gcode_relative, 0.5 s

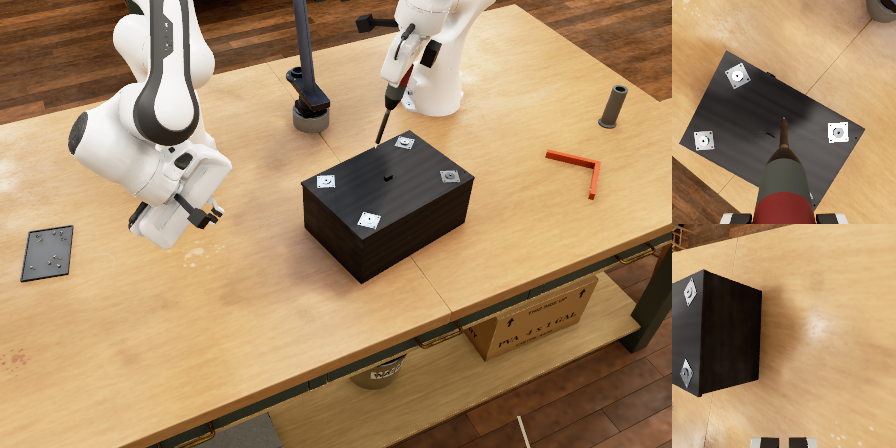R 445 -387 201, 18 63 -75, 20 -78 -60, 5. L 409 17 376, -14 -16 -98, -66 75 -3, 35. Camera 1279 -528 998, -64 30 -71, 43 91 0

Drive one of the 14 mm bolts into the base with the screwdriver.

T1 G91 G1 X-8.5 Y-56.8 Z-16.9 A-2.0 B12.0 C-16.2 S7.6
T2 G91 G1 X-64.1 Y82.7 Z-14.3 A7.0 B-6.0 C14.4 S0.3
